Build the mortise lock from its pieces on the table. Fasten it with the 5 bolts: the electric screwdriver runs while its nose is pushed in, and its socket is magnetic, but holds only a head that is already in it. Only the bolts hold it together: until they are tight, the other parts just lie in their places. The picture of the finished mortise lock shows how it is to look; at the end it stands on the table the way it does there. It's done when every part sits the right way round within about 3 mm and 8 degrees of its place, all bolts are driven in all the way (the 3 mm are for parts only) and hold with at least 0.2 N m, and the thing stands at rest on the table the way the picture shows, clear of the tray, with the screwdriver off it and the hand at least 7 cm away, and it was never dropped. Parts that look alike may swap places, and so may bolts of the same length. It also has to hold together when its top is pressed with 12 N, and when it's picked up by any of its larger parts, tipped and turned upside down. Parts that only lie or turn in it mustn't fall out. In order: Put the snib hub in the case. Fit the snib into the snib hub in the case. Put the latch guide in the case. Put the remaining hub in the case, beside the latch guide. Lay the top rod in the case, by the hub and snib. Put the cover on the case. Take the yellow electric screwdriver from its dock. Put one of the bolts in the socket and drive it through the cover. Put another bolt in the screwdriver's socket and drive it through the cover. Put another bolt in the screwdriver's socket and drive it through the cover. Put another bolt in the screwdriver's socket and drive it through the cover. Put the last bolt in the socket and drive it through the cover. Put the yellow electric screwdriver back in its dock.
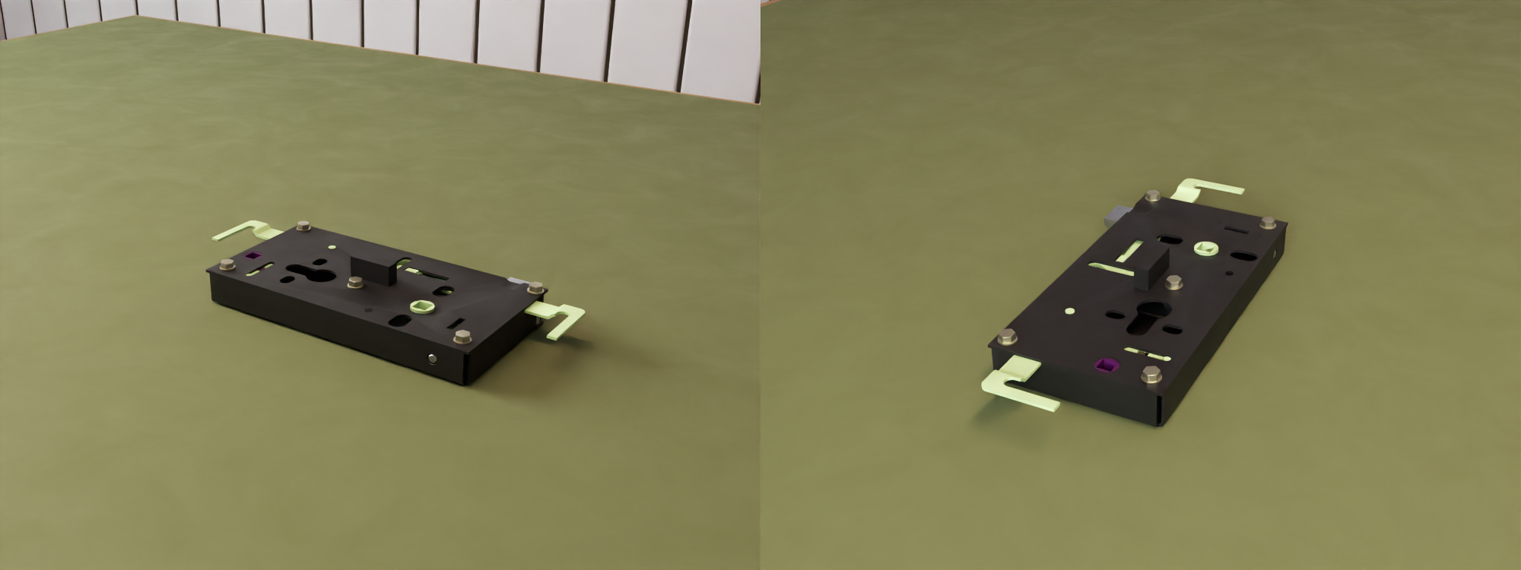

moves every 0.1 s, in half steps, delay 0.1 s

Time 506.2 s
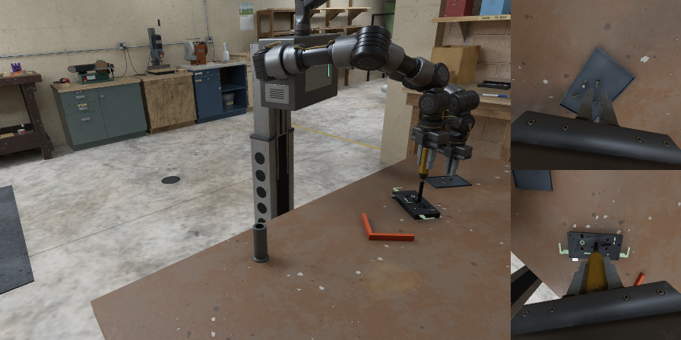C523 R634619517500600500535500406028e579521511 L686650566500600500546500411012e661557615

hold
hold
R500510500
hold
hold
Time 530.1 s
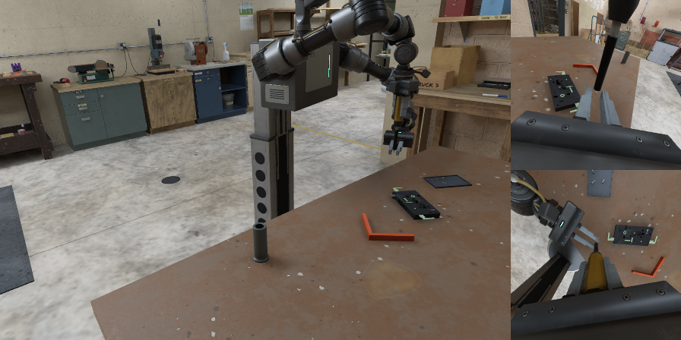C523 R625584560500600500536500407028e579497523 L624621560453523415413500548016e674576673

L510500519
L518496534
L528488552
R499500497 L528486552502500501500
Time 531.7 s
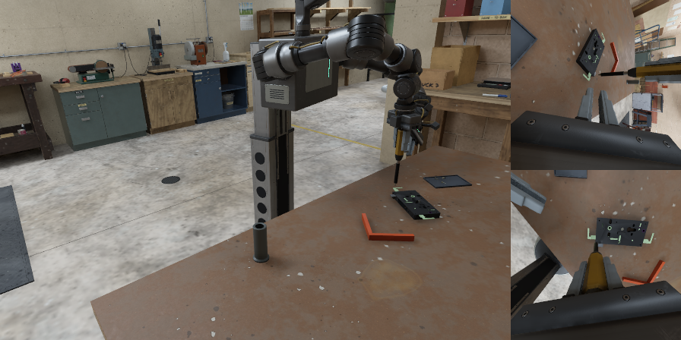C523 R621610537501600501536500407028e573514507 L642627567460555427448421468012e678563675

L532516494558444551500
R497498501 L531514492557440548500
L531516492555436547500
L531514492552434544500e503484456
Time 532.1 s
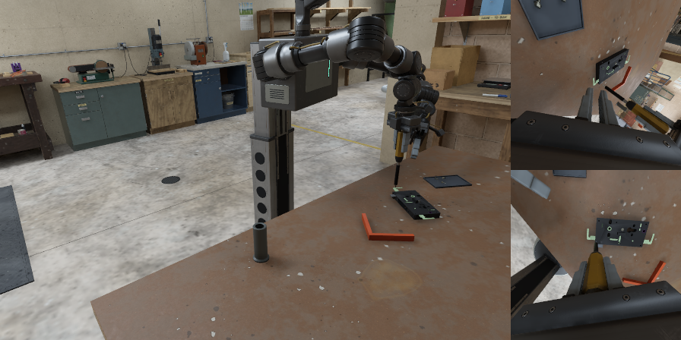C523 R620611537501600501536500407028e573514507 L649630566466570437498432427012e679561668

R500498500 L532516494552432540500
L532514494549432536500
L527512495544434533500
L527512495541432527500
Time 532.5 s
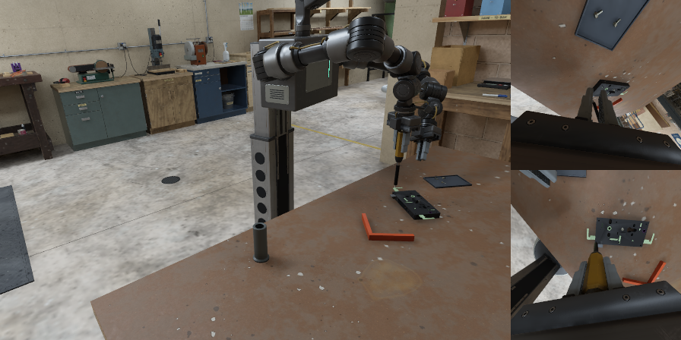C523 R620611537501600501536500407028e573514507 L655633565472581448550466420012e679559659

L527512495544428526500
L530514494544422526500
L532514494543418524500
L532514494541416521500e487494442
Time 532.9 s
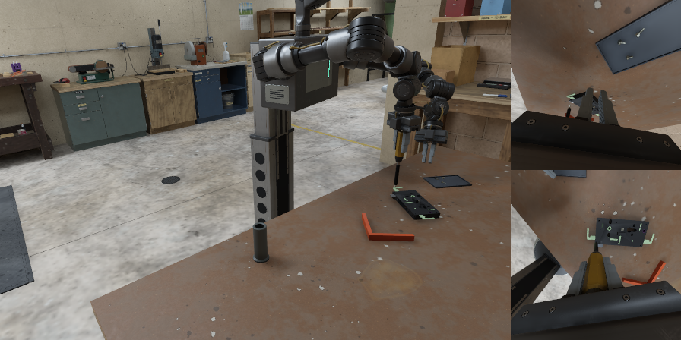C523 R620611537501600501536500407028e573514507 L661636563479590461588499452012e677559649

L531514496538414518500
L531512496536414513500
L532512494535412510500
L532512494533410508500
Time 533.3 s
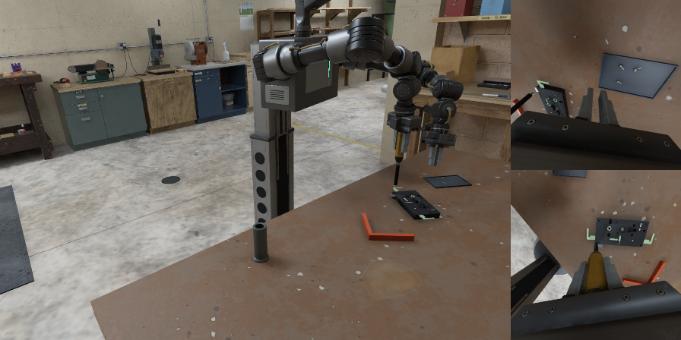C523 R620611537501600501536500407028e573514507 L667638563486595473599516503012e675559640

L532512494533410503500e470482430
L531512496528414499500e470470430
L529510496525420496500
L527514497519430494500
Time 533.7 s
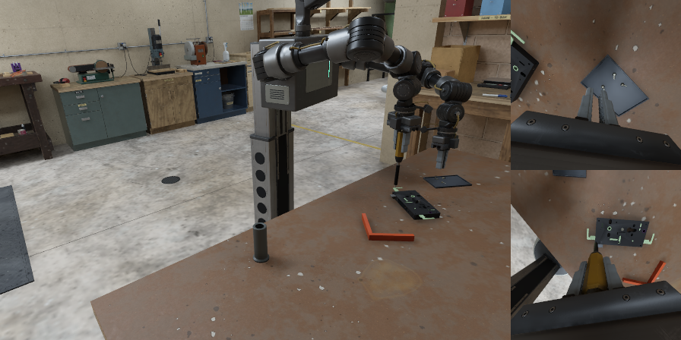C523 R621611537501600501536500407028e573514507 L673641562494599489577512563012e669556627

L525524496515444495500
L521530495510460495500
L517536495505480498500
L510530495503494499500
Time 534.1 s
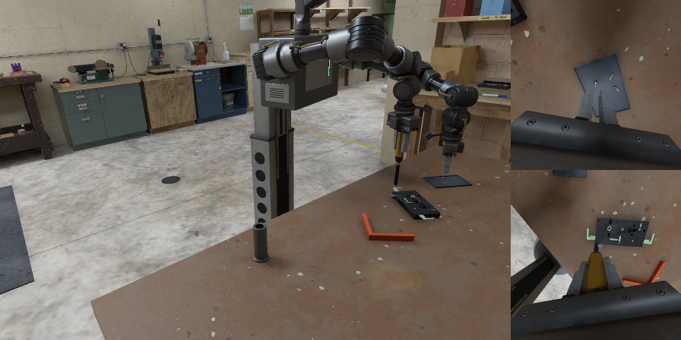C523 R621611537501600501536500407028e573514507 L679646561500600500543501590012e660558614

L507520498
L503508499
hold
L500500500
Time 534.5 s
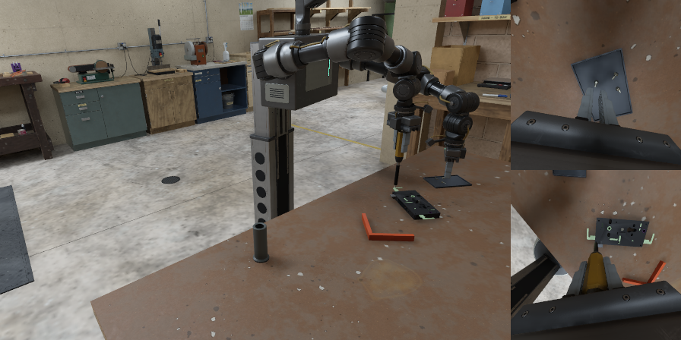C523 R620611537501600501536500407028e573514507 L680650560500600500543500590012e657559611

hold
hold
hold
hold
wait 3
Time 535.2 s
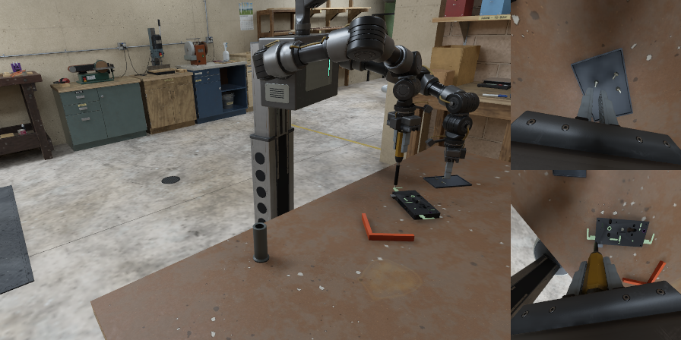C523 R620611537501600501536500407028e573514507 L680650560500600500543500590012e657559611

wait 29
R498500499
R497506501
R497512501
R498516499
R499514497
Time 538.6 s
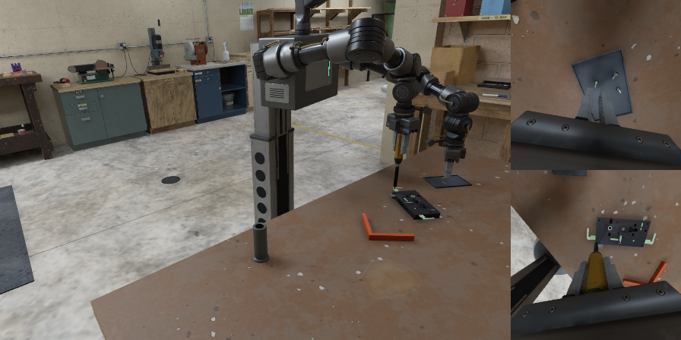C523 R620613537501600501536500407028e574516506 L680650560500600500543500590012e657559611

R500510500
R500508500
R499506502
R497504501
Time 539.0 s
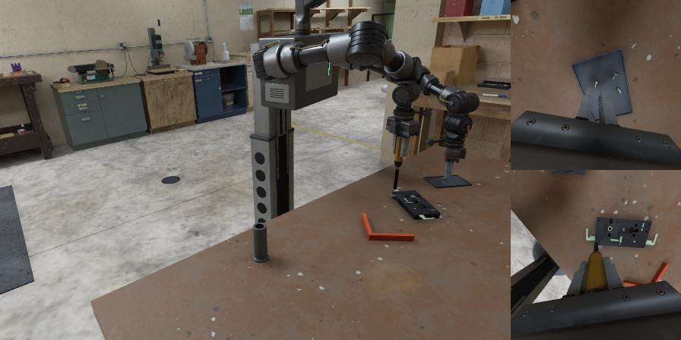C523 R620615537501600501536500407028e574518506 L680650560500600500543500590012e657559611

hold
R500500500
hold
hold
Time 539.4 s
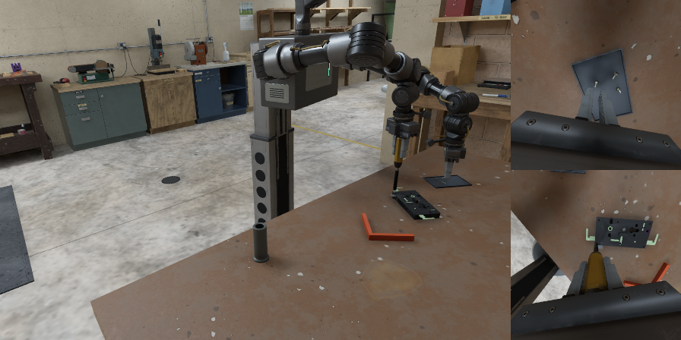C523 R620616537501600501536500407028e574518506 L680650560500600500543500590012e657559611

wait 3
R500500500
R500502500
R499506502
R499508502
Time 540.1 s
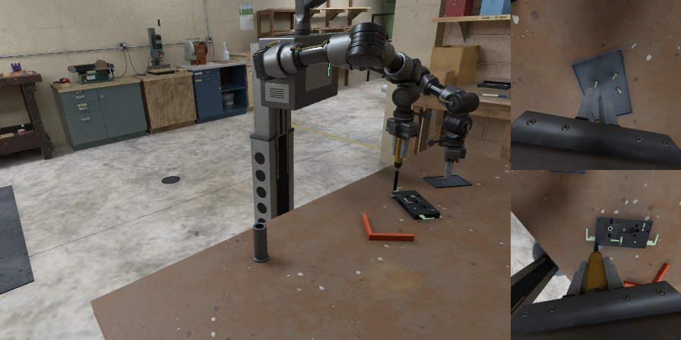C523 R620616537501600501536500407028e574519506 L680650560500600500543500590012e657559611

R500508500
R500508500
hold
hold
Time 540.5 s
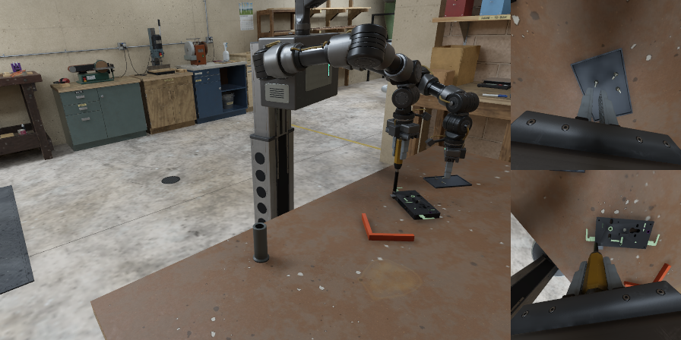C523 R620617537501600501536500407028e574519506 L680650560500600500543500590012e657559611

R500506500
hold
hold
R498508499
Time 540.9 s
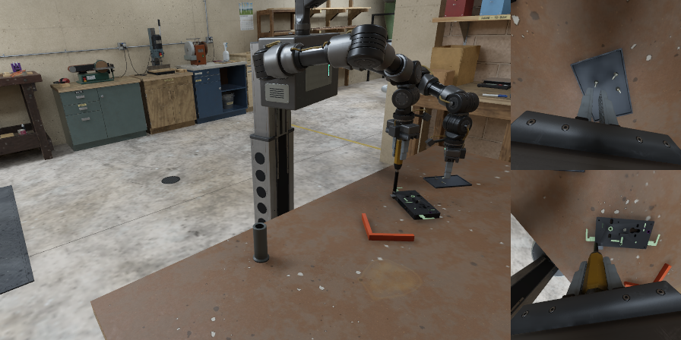C523 R620618537501600500536500407028e575519506 L680650560500600500543500590012e657559611

hold
hold
R500506500
hold
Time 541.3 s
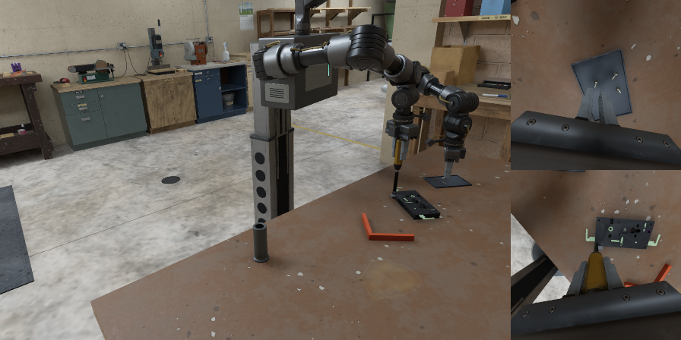C523 R620618537502600501536500407028e574520506 L680650560500600500543500590012e657559611

hold
R500508500
hold
hold
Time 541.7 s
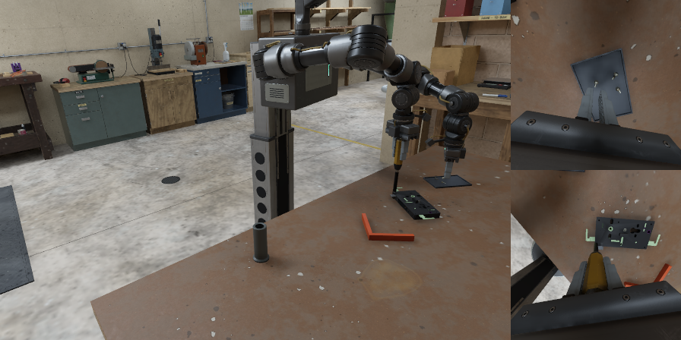C523 R620618537501600501536500407028e575520506 L680650560500600500543500590012e657559611

hold
hold
hold
R500508500
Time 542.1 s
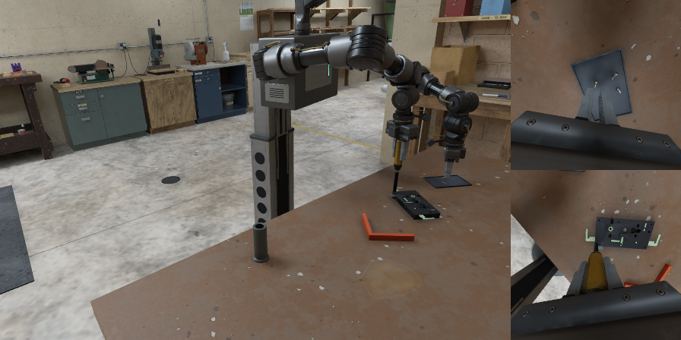C523 R620618537501600501536500407028e575520506 L680650560500600500543500590012e657559611

hold
hold
hold
hold
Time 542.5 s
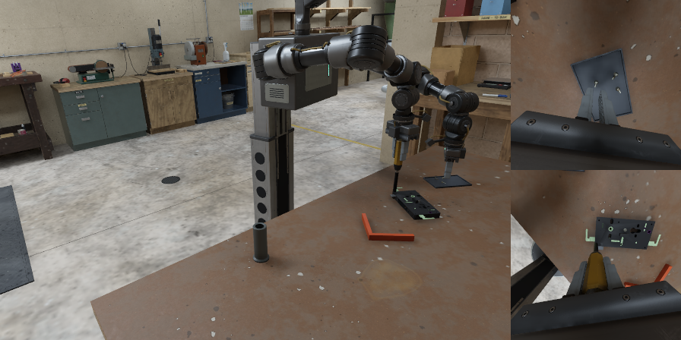C523 R620618537501600501536500407028e575520506 L680650560500600500543500590012e657559611

hold
R498508499
hold
hold
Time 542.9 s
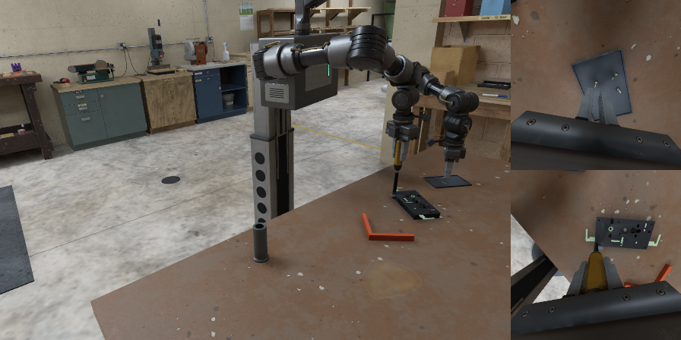C523 R620619537502600501536500407028e574520506 L680650560500600500543500590012e657559611

R500506500
hold
R500508500
hold
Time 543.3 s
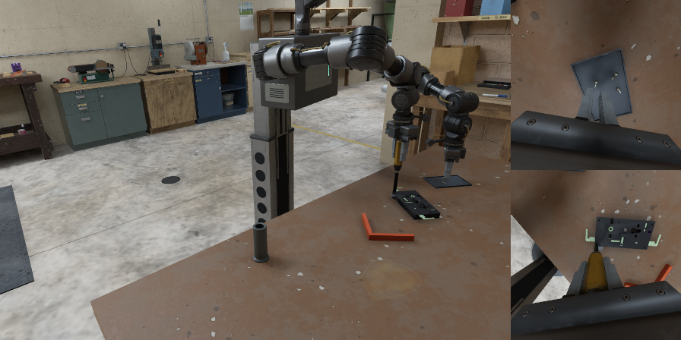C523 R620619537501600501536500407028e575520506 L680650560500600500543500590012e657559611

hold
hold
hold
hold
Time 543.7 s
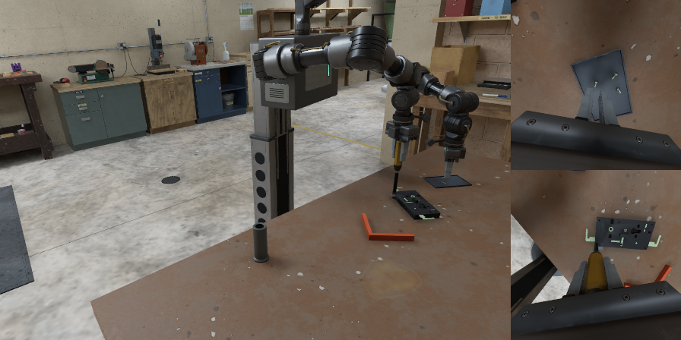C523 R620619537501600501536500407028e575520506 L680650560500600500543500590012e657559611

R500508500
hold
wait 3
Re478654467
Le507496505
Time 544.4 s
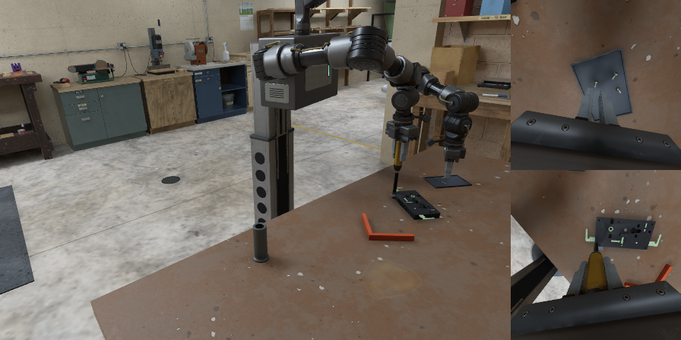C523 R620619538501600499536499407028e575526506 L680649560500600500543500590012e658560611

hold
R496502492
R496496499
R497490501500498500500e499482497
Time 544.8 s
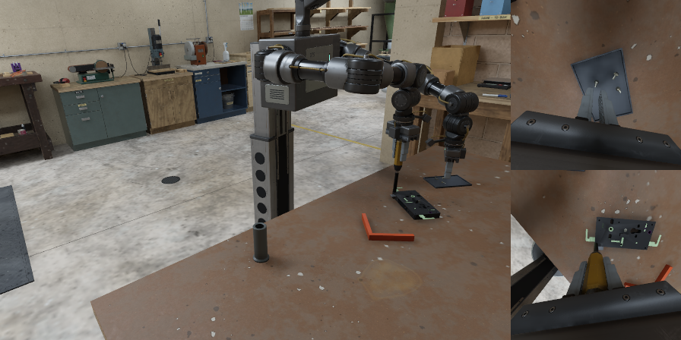C523 R620618537502600501536500407028e572538502 L680650560500600500543500590012e658559611

R500492500500494500500 Le501500503
R500490500500494500500
hold
hold
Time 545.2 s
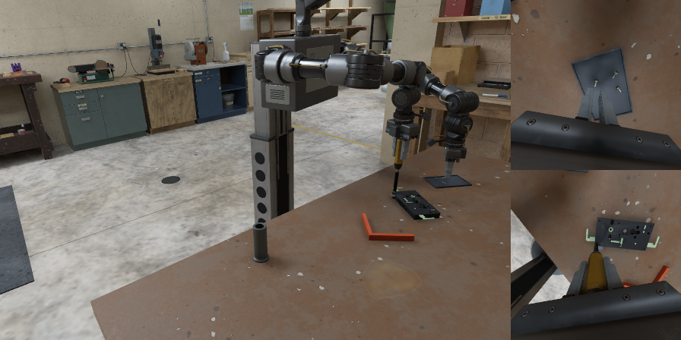C523 R620617537502600501539500408028e572535502 L680650560500600500543500590012e658559611

hold
hold
hold
hold
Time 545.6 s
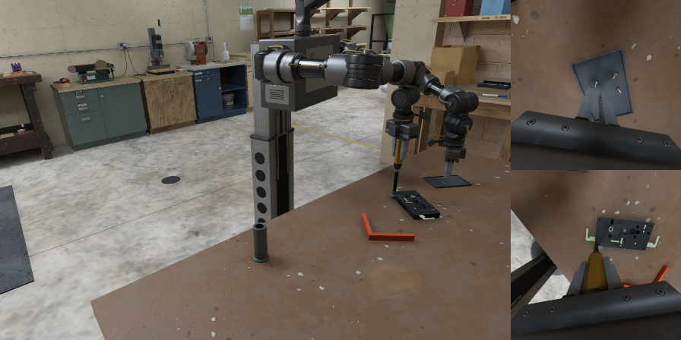C523 R620617537502600501539500408028e572535502 L680650560500600500543500590012e658559611

hold
hold
hold
hold
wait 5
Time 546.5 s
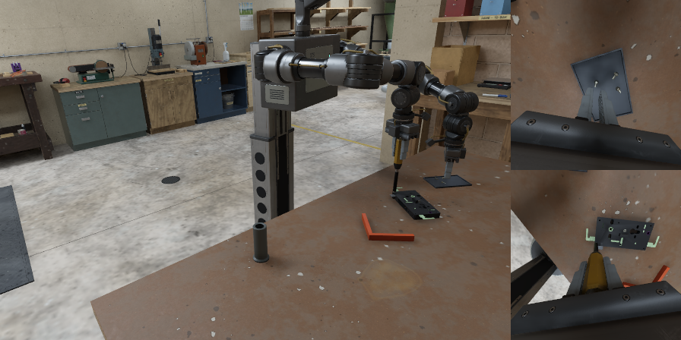C523 R620617537502600501539500408028e572535502 L680650560500600500543500590012e658559612

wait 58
L500502500500498500500
L500508500500496500500
L498516499500494500500
L497524501500492500500
L497526501
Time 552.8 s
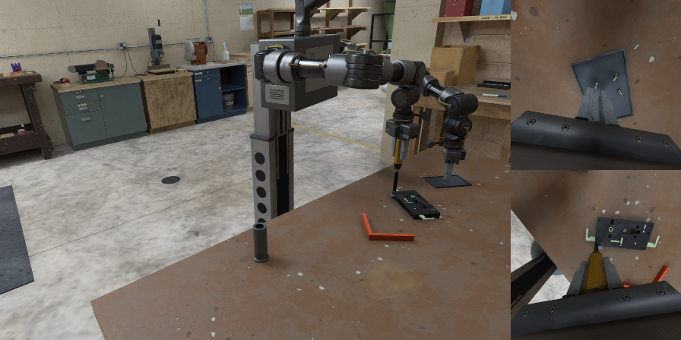C523 R620617537502600501539500408028e572535502 L680653560500600500539500592012e656561610

L498520499
L498514499
L500512500
L500508500
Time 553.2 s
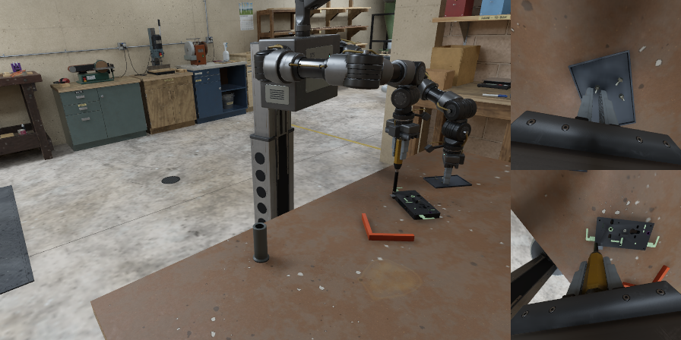C523 R620617537502600501539500408028e572535502 L680656560500600500538500592012e654563609

L500504500
hold
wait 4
L500500500500500500488
hold
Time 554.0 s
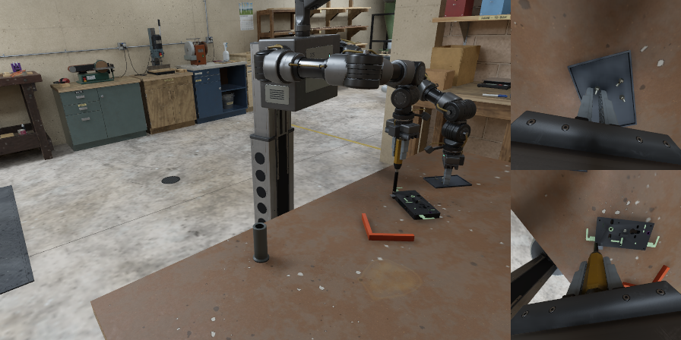C523 R620617537502600501539500408028e572535502 L680657560500600500538500592012e654563609

hold
hold
hold
hold
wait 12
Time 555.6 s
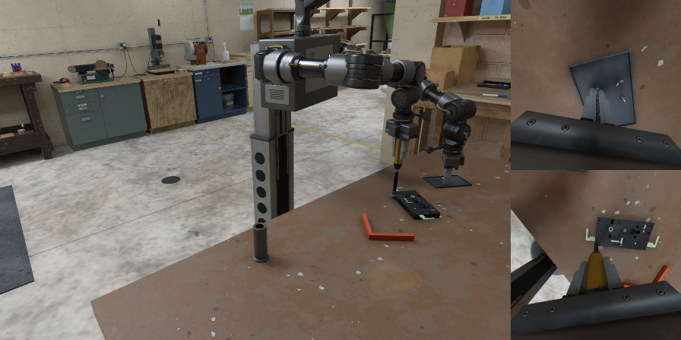C523 R620617537502600501539500408028e572535502 L680657560500600500538500592003e653563608

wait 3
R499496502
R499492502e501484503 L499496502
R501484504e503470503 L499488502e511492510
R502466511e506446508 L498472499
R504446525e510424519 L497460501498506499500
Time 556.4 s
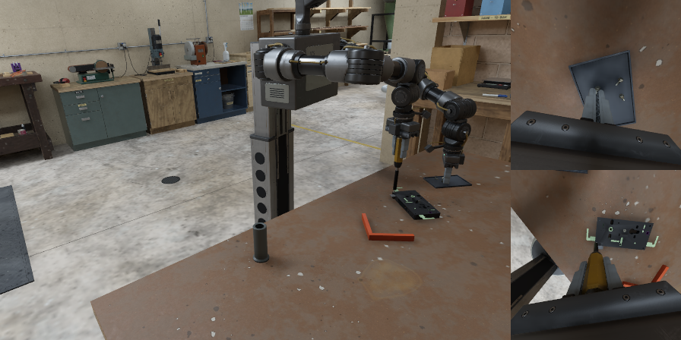C523 R620615538502600501539500408028e572530503 L680655560500600500538500592003e655562610

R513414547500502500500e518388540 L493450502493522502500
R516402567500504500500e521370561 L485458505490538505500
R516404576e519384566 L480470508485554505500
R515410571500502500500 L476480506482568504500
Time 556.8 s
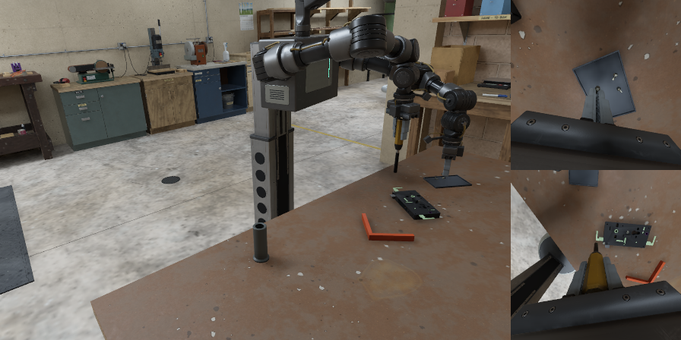C523 R623597549502600500537500407028e576507513 L677646560498600494559506580003e664557619

R513424560502504501500e512436551 L470486506478580503500
R513440547e506440549 L464486504474586501500
R508464532 L464486506469590497500
R502482518 L465486509468590495500
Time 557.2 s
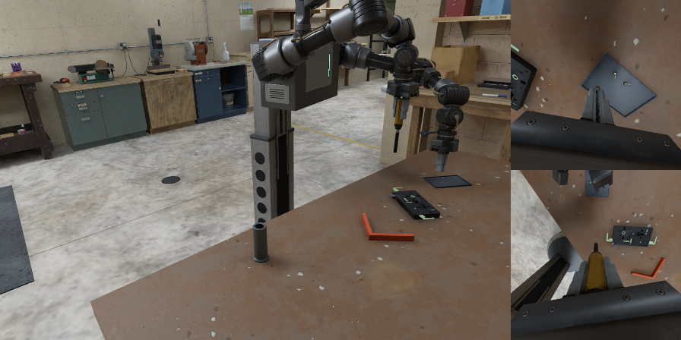C523 R625585559501600501536500407028e578496522 L671643561490597480593516532003e672555632

L468486508465590490500
R500498500 L466486505464588487500
L466486507464586483500e520490556
L466484507461584480500
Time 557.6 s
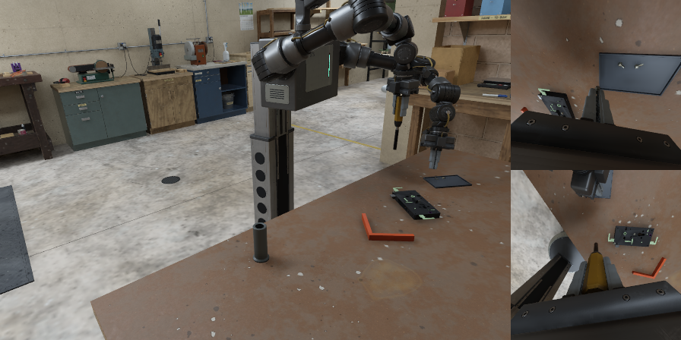C523 R625584560501600501536501407028e578495523 L664641563482592466594507468003e677554644

L466482507457582476500
L465482509456582474500
L467484509455580471500
L468484508454576469500e508498543
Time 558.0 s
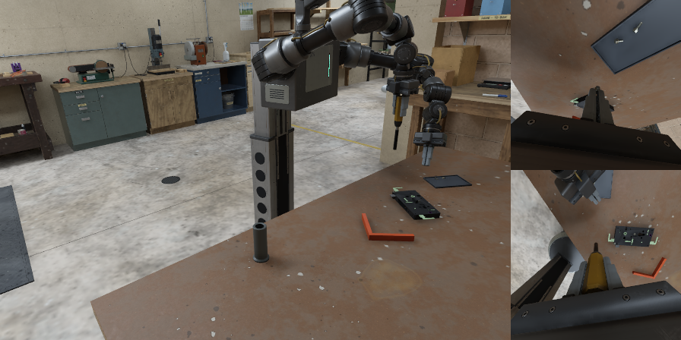C523 R625584560502600501536501407028e578495523 L657637565474584452561475424003e680554655

L468484506456570467500
L470484506457562466500
L469484508454562462500
L468482508449564458500
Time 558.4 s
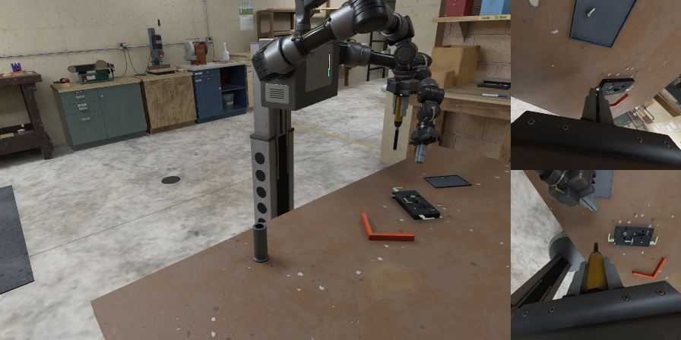C523 R625584560502600501536501407028e578495523 L651634566468574441512441420003e681554663

L467482509448564456500
L467482509445564453500e501508532
L467482509443560450500
L466480507442556448500
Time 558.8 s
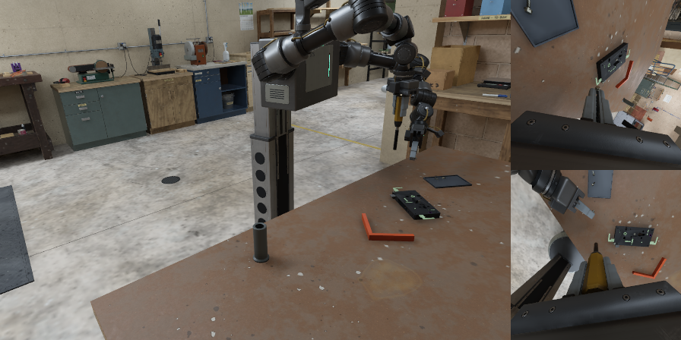C523 R625584560501600501536501407028e578496523 L644630567462561431459422453003e681556669

R500496500 L468480508441552445500
L467482509440550442500
L469484510438546442500e495516521
L467482509437542439500
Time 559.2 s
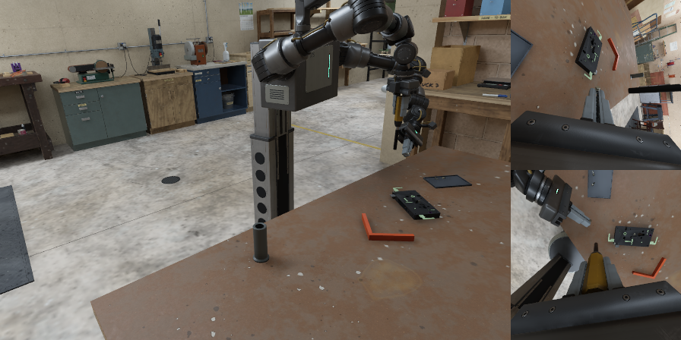C523 R625584560502600501536501407028e578495523 L638627569457546422422437505003e680559675

L467482509437538437500
L468482508439534440500
L470484502448528450500
L471492492459520460500
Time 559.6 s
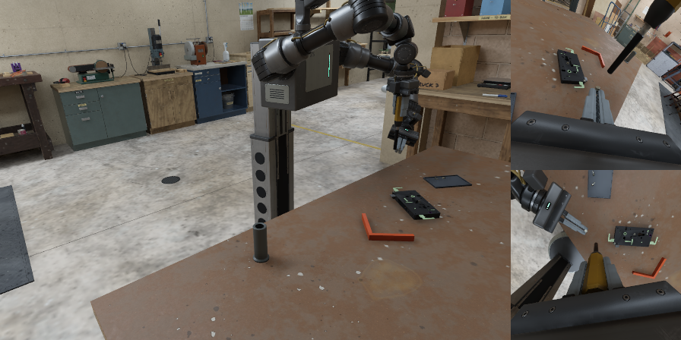C523 R625584560502600501536501407028e578495523 L632623570454531417411482542003e678563677

L471500475473512474500
L469510461485506484500e495522456
L469512455
L475512457
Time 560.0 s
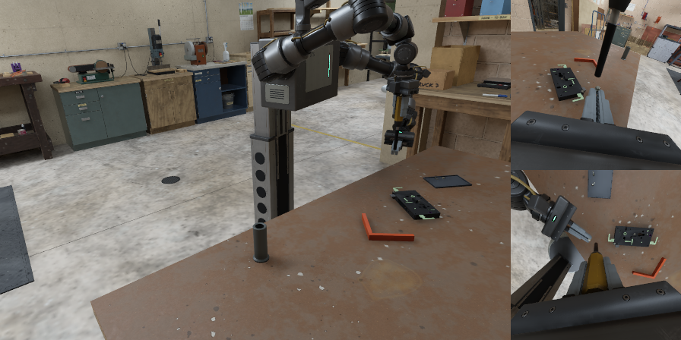C523 R625584560501600501536501407028e578495523 L626624565453526416413500549003e677567673

L485508471
L492504487
hold
hold
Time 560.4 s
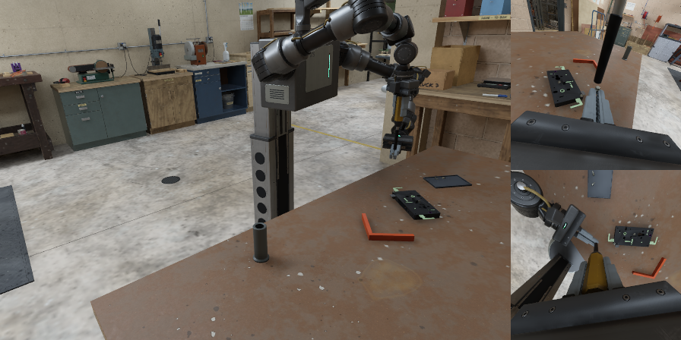C523 R625584560502600501536501407028e578495523 L624626560453527416413500549003e676570666

hold
hold
hold
hold
hold
hold
L500500500
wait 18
L502496501497500501500
L504490501
L505484504497500503500
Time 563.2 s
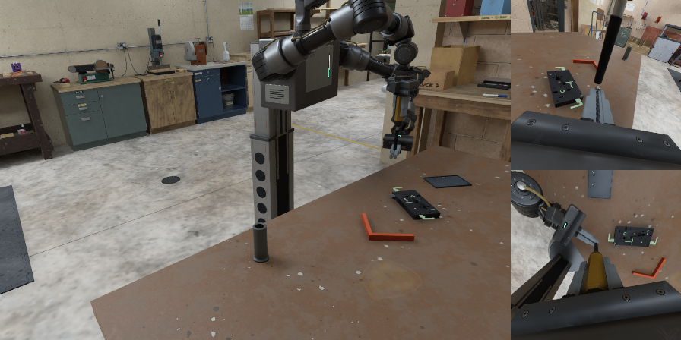C523 R625584560502600501536501407028e578495523 L624625560453526416413500549003e676570666

L506480502495500502500
L504482501
L502488501
L500494500
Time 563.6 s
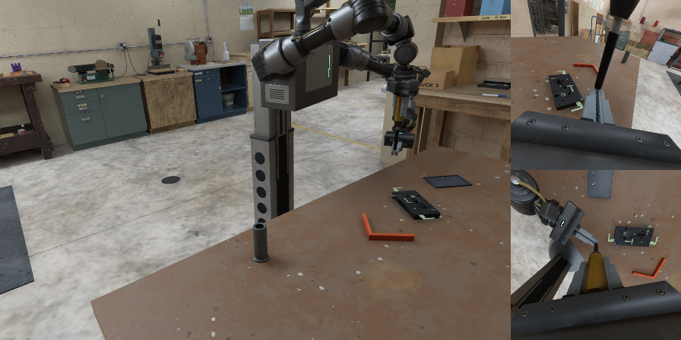C523 R625584560502600501536501407028e578495523 L625622560453523415413500549003e677569668

hold
L498496499499500502500
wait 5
L500494500
L500490500
